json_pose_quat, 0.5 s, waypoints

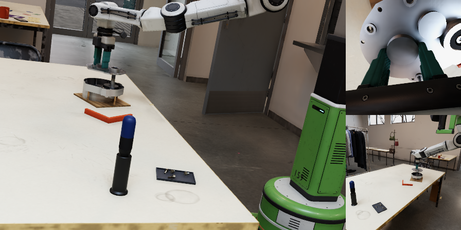R 873 -339 156, 0 0 -100, -43 90 0, 48. Base. Camera 1245 1670 553, -33 -90 -27, -94 29 17
{"arm": {"position": [0.873, -0.339, 0.156], "rotation": [0.001, -0.221, 0.975, 0.002], "gripper": 0.048}, "base": [0.000, 0.000, 0.000]}

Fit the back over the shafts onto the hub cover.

{"arm": {"position": [0.872, -0.340, 0.145], "rotation": [0.000, -0.221, 0.975, 0.002], "gripper": 0.038}}
